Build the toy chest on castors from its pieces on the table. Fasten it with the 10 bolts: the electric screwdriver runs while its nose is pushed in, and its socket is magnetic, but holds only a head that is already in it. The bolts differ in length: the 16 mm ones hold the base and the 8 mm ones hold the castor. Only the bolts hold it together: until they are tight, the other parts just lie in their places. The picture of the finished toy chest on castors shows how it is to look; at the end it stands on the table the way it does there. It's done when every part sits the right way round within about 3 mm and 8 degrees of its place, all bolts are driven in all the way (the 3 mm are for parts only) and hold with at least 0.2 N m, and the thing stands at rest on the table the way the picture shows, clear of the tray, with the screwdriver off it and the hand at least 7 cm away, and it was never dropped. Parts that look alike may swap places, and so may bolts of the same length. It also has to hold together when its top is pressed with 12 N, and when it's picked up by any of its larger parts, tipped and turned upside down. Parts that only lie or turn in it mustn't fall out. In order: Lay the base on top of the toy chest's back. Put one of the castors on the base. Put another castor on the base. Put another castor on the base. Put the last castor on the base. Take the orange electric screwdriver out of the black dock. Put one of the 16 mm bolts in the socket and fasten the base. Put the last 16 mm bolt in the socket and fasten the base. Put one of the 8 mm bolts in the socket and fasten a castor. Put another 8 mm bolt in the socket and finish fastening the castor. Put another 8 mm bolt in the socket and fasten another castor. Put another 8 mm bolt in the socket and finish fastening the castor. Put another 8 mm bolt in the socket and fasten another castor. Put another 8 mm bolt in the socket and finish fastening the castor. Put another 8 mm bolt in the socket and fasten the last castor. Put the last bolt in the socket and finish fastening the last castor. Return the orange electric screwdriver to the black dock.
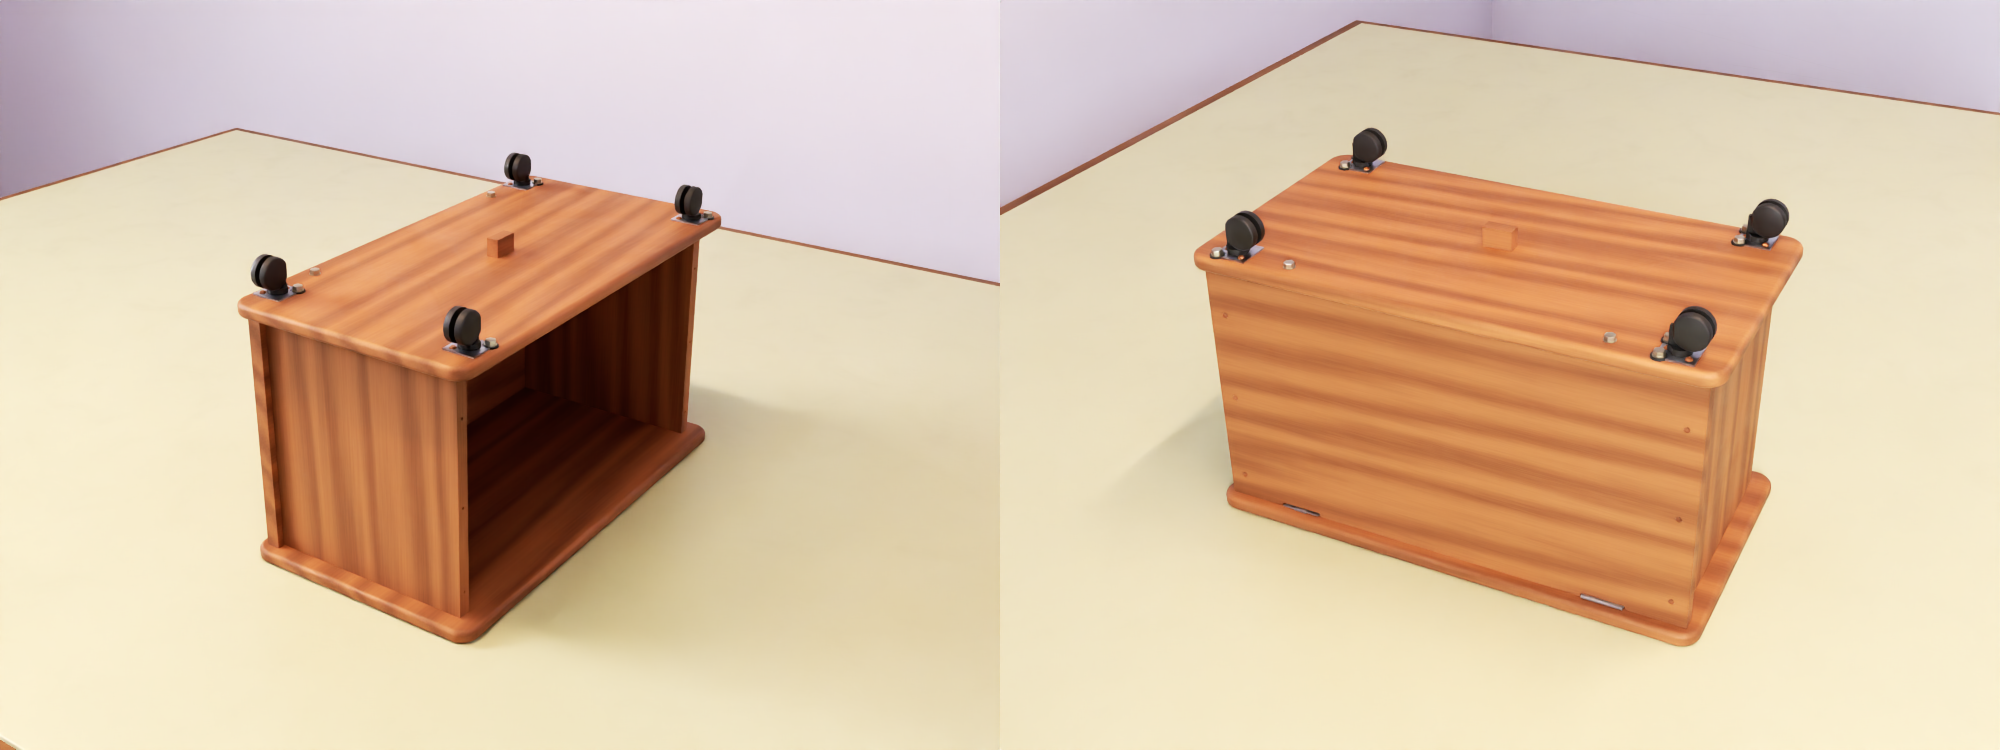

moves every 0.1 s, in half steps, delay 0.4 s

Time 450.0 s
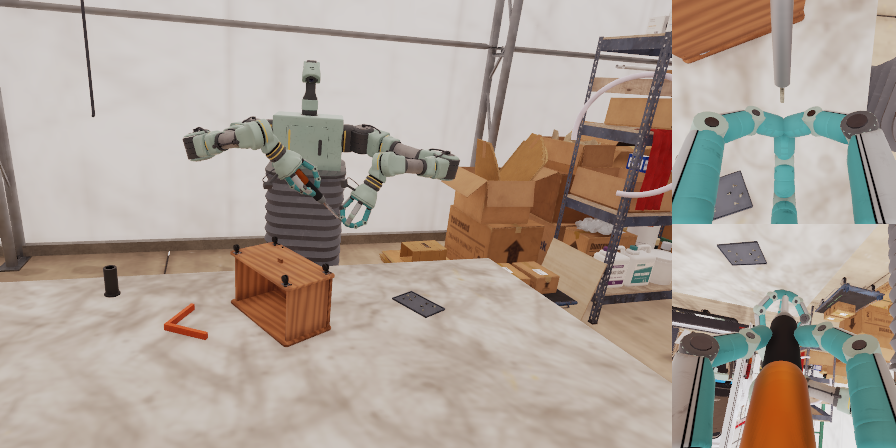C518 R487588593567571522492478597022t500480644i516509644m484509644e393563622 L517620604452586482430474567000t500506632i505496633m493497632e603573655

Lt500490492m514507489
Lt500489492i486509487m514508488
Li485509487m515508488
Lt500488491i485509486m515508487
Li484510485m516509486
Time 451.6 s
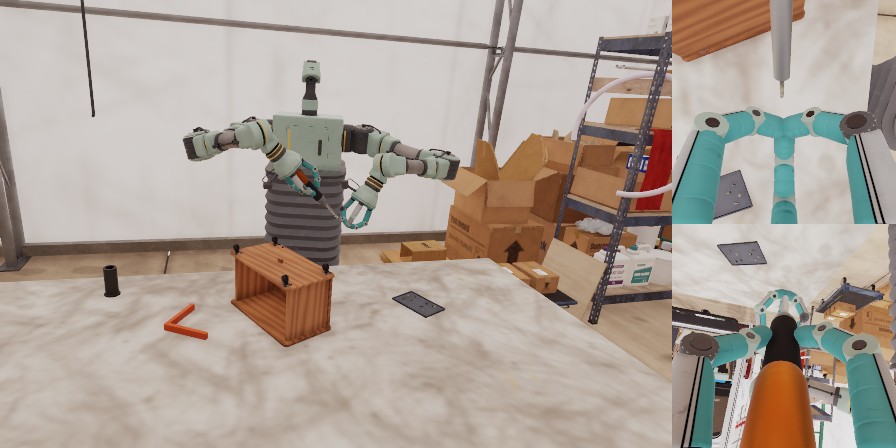C518 R487588593567571522492478597022t500480644i516509644m484509644e393563622 L517620604452586482430474567000t500505632i505497633m494497632e603573655

Lt500483485i478513476m522512477
Li478514475m523513477
Lt500482484i477514474m523513475
Lm524513475
Lt500481483i476514473m524514474
Li476515472m525514473
Lt500481482i475515471
Lm525514472
hold
Ri467480472
hold
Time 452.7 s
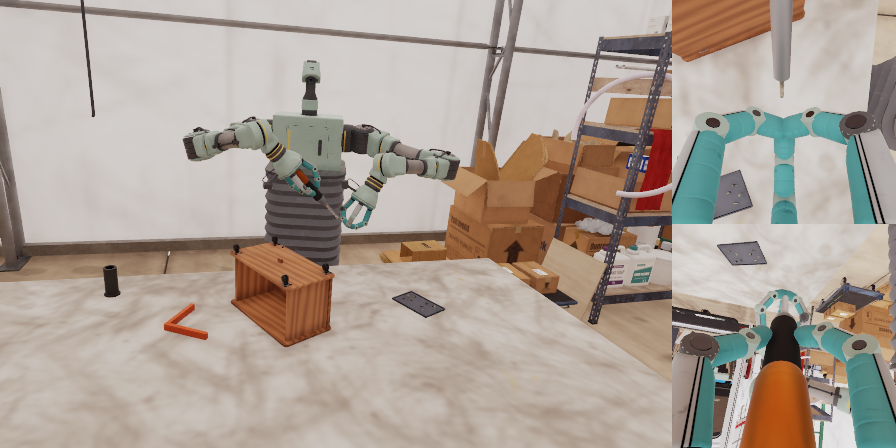C518 R487588593567571522492478597022t500480644i516509644m484509644e393563622 L517620604452586482430474567000t500505632i505497632m494497632e603573655

hold
hold
hold
hold
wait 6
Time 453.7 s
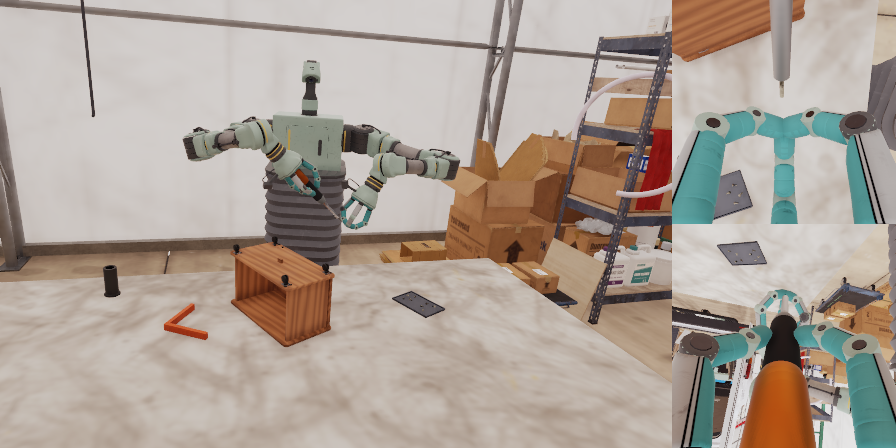C518 R487588593567571522492478597022t500480644i516509644m484509644e393563622 L517620604452586482430474567000t500505632i504497632m494497632e603573655

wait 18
B500500505
B500500515
B500500528
B500500539
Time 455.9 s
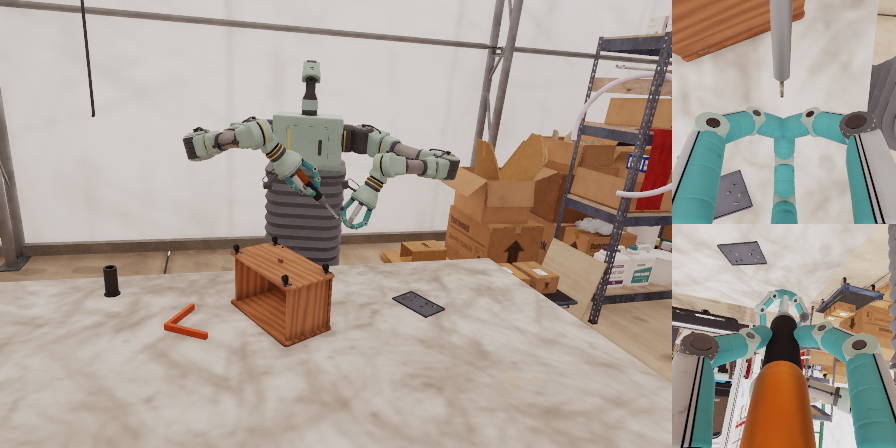C518 R487588593567571522492478597022t500480644i516509644m484509644e393563622 L517620604452586482430474567000t500505632i504497632m494497632e603573655

B500500549
B500500558
B500500567
B500500574
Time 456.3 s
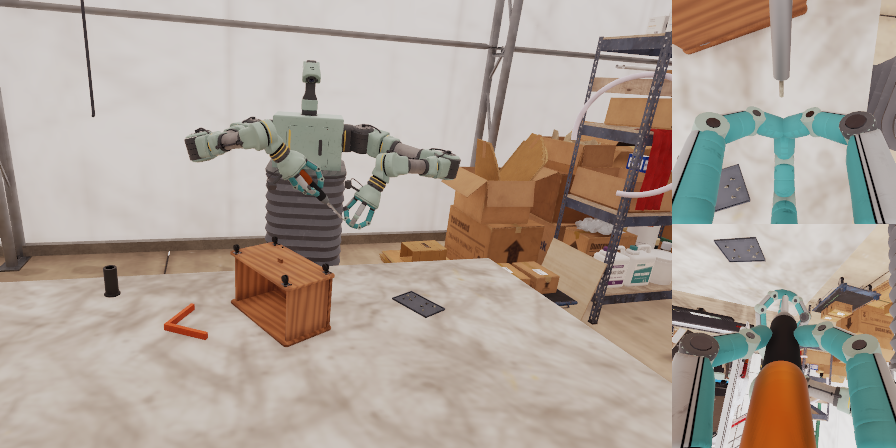C518 R492588594567571524488478597022t500480644i516509644m484509644e397563619 L521620606453586481427475564000t500505632i504497632m494497632e605573660

B500500580
B500500584
B500499586
Ri466481472 B500499587
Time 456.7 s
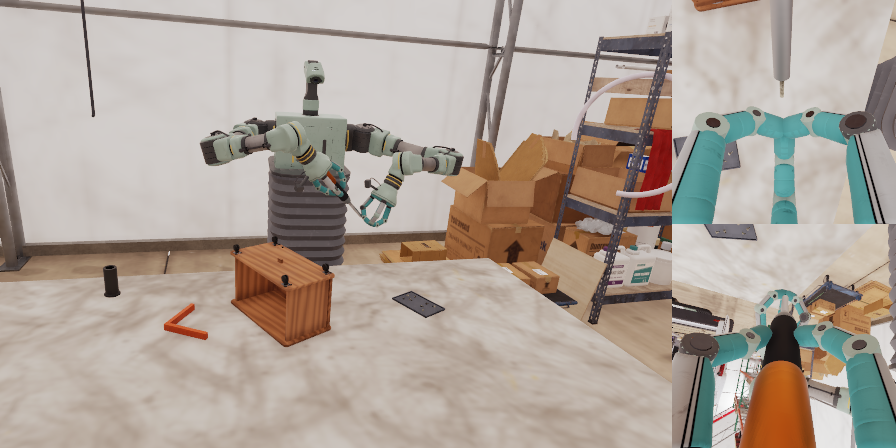C518 R511588598562571534474478594022t500480644i516509644m484509644e413563608 L538620614456586474418474552000t500505632i504497632m494497632e613573680

B500500586
B500500583
B500500578
B500500572
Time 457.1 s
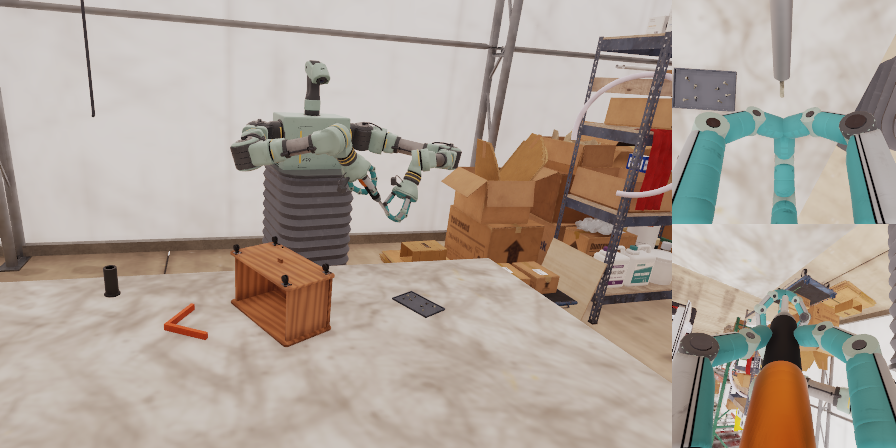C518 R538588609552571547453478585022t500480644i516509644m484509644e440563597 L561620631463586464409474532000t500505632i504497632m494497632e618573713

B500500565
B500500556
B500500546
B500500536
